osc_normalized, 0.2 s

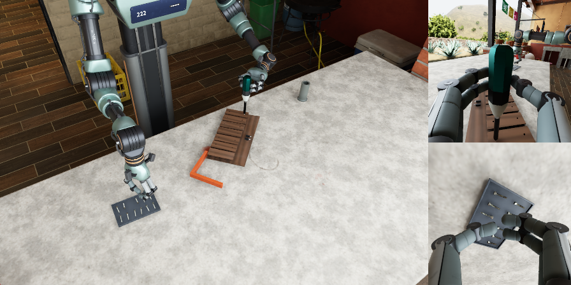R 554 -337 48, 13 -9 -99, 89 44 8, 6, tips 0 -12 129, 12 11 130, -12 11 131. L 378 240 170, 49 -87 5, -87 -49 1, 27, tips 0 23 145, 12 -21 147, -12 -21 146. Base. Camera 1252 -496 964, -59 39 -70, 55 84 0

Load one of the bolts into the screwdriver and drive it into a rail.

[0.000, 0.000, 0.000, 0.000, 0.000, 0.000, 0.91, 0.000, 0.000, 0.000, 0.000, 0.000, 0.000, 0.000, 0.000, 0.000, -0.002, -0.004, -0.009, 0.000, 0.000, 0.000, 0.80, 0.000, 0.000, 0.000, 0.000, 0.000, 0.000, 0.000, 0.000, 0.000, 0.000, 0.000, 0.000]
